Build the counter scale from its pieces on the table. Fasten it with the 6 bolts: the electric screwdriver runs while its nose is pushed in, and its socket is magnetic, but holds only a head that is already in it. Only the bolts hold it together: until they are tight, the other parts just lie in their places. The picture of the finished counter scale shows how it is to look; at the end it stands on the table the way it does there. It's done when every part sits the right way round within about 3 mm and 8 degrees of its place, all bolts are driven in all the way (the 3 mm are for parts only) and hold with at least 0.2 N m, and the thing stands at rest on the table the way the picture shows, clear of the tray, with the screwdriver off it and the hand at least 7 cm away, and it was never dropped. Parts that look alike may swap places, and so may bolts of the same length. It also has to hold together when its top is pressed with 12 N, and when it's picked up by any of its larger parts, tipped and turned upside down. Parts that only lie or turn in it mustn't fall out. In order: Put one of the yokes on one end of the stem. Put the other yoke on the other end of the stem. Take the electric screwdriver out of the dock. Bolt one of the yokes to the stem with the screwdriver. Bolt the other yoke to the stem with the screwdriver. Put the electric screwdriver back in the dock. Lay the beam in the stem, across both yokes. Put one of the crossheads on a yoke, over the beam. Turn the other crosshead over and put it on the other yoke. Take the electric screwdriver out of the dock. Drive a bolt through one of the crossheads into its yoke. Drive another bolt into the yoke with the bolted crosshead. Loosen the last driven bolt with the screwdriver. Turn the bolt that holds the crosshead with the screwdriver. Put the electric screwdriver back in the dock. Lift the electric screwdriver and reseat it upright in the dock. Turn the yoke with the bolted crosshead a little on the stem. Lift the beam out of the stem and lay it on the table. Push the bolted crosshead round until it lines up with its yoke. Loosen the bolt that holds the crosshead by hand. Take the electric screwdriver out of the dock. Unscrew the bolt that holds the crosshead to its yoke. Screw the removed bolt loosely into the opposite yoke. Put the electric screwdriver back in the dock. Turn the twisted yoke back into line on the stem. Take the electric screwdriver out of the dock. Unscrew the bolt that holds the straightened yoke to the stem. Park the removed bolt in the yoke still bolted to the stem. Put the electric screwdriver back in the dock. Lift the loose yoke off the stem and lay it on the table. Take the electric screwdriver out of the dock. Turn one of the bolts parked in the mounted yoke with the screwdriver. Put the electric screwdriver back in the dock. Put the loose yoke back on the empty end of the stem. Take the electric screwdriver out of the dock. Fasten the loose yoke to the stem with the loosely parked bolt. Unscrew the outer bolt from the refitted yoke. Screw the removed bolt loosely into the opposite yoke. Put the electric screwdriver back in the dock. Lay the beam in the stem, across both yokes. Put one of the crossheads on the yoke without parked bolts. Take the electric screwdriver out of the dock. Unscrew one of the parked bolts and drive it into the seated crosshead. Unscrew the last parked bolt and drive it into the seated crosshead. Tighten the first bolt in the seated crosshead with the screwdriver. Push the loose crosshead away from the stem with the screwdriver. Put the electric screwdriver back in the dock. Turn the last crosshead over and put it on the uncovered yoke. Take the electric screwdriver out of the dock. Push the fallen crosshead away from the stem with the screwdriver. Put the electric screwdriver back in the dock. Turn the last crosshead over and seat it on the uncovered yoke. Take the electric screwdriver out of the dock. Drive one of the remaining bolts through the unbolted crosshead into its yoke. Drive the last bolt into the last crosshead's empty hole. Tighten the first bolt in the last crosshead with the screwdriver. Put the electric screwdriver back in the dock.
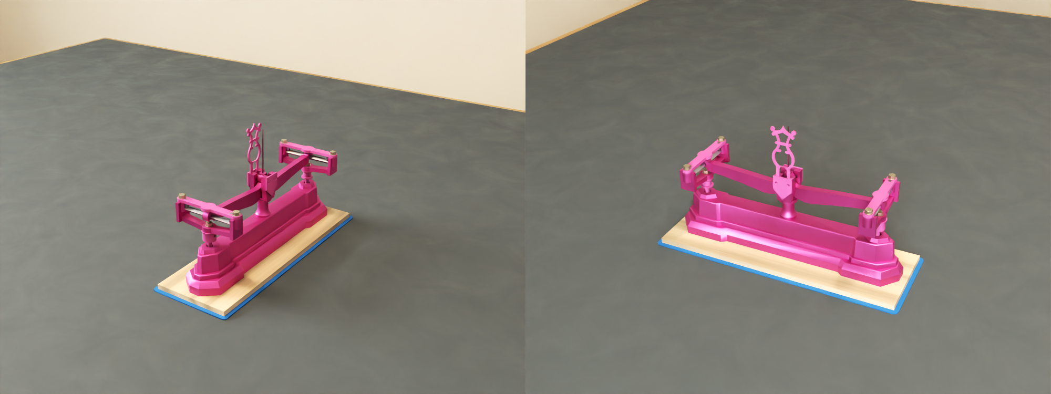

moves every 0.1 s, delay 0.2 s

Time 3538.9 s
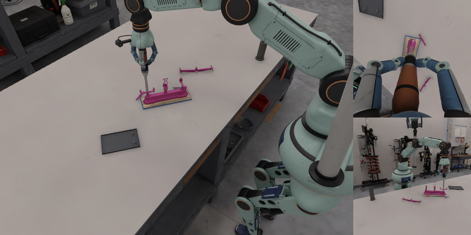C546 R464661473499600498494502600022t500475644i514507642m486507642e545586441

R498500499500456500500
R499499498500455500500
R499498498500455500500t500529484
R499498498500456500500
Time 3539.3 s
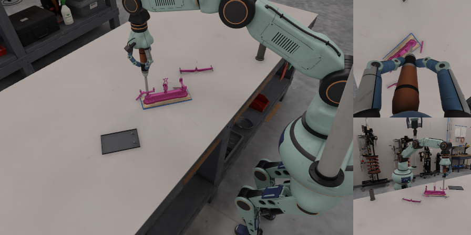C546 R463661473501600498427502568022t500475644i514507642m486507642e543589441

R500498497499456500500t500528484
R500498497499456500500
R500498498500456500500t500529484
R500499498500456500500
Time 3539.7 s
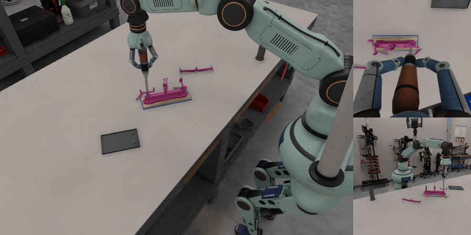C546 R463661472502600498400502506022t500475644i514507642m486507642e542590440

R501499498500456500500t500528484
R501499498500456500500t500528485
R502499498500456500500
R502499498500456500500
